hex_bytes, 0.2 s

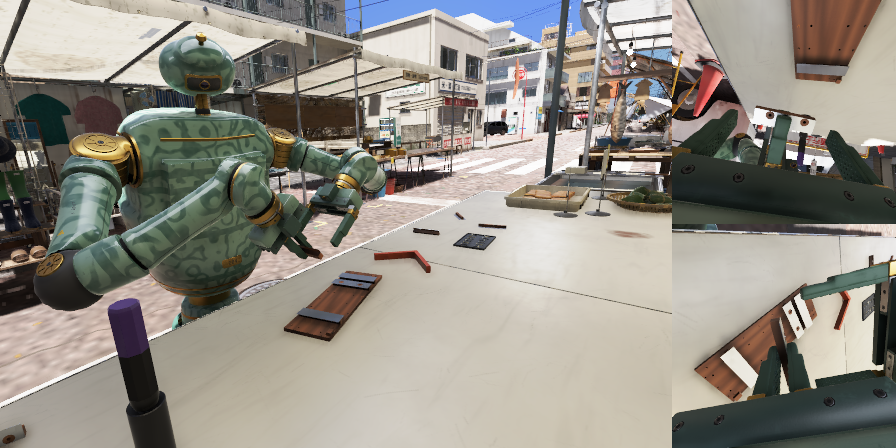R -81 233 692, 42 77 48, 50 -64 58, 10. L -56 211 720, -51 64 -57, 75 0 -66, 110. Base. Camera 374, -1 25 97, 100 5 0

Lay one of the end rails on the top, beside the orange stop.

800800800800800800FFF80481188280781A7F800D800800800
